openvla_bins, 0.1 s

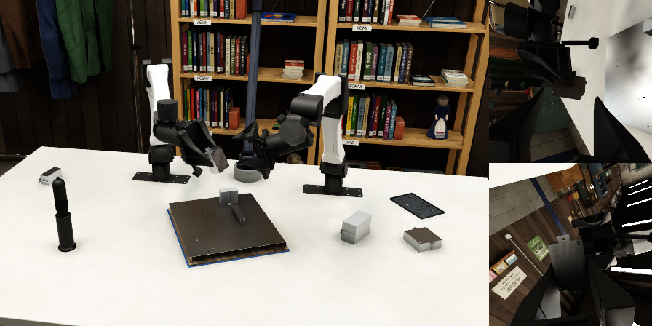R -78 -8 1408, 76 23 -61, 63 -52 58, 40. L -8 -35 1402, -91 27 31, 37 86 34, 75. Camera 791, 2 -92 -40

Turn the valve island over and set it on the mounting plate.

130 126 129 127 126 127 102 128 128 128 128 128 128 255
